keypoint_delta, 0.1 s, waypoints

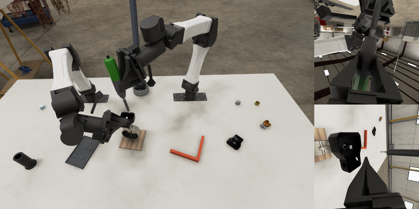R -140 513 376, 87 47 11, 47 -88 4, 0. L -136 363 402, -77 23 -60, 59 -12 -80, 30. Camera 717, -3 75 66, 100 3 0

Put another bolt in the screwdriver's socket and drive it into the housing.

R500500500500500500500500500 L501508498489522519502510505
